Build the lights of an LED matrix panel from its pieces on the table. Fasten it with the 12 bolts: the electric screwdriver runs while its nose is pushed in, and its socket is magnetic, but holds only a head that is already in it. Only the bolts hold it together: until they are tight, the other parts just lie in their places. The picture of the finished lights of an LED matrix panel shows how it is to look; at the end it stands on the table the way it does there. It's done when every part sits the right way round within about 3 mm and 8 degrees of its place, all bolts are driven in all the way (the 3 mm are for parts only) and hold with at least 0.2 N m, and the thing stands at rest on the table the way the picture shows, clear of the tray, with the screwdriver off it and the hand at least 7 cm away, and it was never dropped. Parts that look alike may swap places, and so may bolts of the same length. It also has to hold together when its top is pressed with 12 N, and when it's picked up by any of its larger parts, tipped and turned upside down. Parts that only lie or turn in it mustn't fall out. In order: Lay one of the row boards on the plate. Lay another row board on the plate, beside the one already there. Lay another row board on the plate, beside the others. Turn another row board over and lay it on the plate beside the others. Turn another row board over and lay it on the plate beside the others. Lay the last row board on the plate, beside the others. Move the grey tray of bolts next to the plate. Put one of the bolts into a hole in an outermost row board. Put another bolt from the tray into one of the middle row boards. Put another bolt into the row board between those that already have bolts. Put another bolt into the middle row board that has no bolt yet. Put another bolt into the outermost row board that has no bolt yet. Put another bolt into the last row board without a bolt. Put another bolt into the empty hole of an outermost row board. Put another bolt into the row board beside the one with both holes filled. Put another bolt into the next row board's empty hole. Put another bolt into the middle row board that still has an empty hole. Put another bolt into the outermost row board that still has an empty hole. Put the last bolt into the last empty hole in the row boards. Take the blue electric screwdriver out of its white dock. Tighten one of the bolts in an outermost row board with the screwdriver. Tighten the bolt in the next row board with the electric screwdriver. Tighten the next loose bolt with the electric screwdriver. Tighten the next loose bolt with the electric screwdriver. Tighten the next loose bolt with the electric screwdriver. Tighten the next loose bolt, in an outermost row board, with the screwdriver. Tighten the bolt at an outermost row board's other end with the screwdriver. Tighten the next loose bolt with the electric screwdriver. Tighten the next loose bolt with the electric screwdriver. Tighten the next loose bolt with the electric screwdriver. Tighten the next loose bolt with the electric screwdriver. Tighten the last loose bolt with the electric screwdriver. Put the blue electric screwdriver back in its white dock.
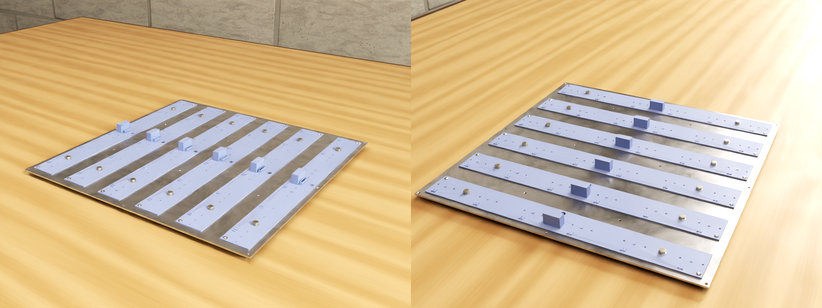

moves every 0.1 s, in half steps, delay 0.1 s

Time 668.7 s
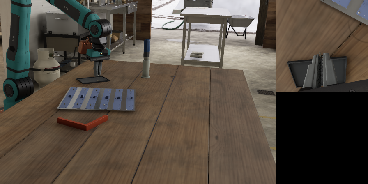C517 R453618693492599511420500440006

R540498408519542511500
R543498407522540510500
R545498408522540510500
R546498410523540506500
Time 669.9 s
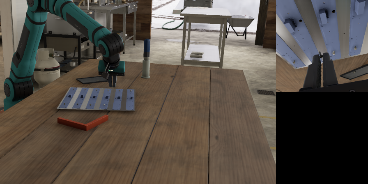C517 R476617649502586552400499504006

R556494408524542494500
R558494406522542493500
R558494408522540491500
R556494408521540489500
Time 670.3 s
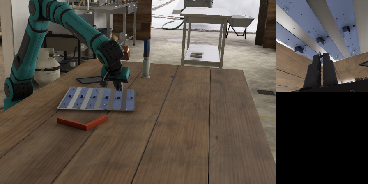C517 R485617633516578561404499527006

R555494410521540489500
R548498417519536488500
R538506433514530490500
R526518454509522493500
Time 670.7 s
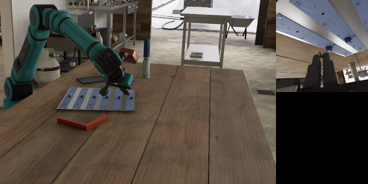C517 R493616620532570564411499545006

R514528473
R506530489501506496500
R501524496501502498500
R498514499
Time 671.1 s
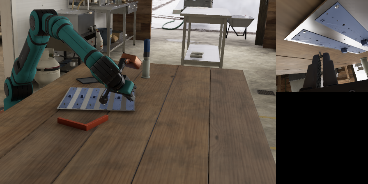C517 R497621612542565564417499555006

hold
hold
hold
hold
hold
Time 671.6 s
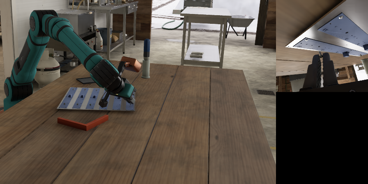C517 R497623612542565564417499556006

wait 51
R497498501
R496498500
R494500500
R493502497
R494504498
R494504500
